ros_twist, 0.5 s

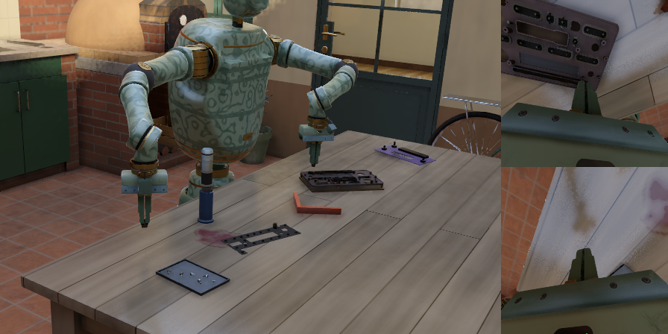R 331 -743 79, 0 0 -100, 72 69 0, 2. L 426 2 77, -1 1 -100, -69 -73 0, 2. Base. Camera 1328 -1839 692, -51 81 -30, 84 54 5

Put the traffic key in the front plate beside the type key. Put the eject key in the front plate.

right_twist: {linear: {x: 0.000, y: 0.000, z: 0.000}, angular: {x: 0.00, y: 0.00, z: 0.00}}
right_gripper: {position: 0.004}
left_twist: {linear: {x: 0.001, y: -0.028, z: -0.029}, angular: {x: 0.00, y: 0.00, z: -0.03}}
left_gripper: {position: 0.004}
cmd_vel: {linear: {x: 0.000, y: 0.000}, angular: {z: 0.000}}
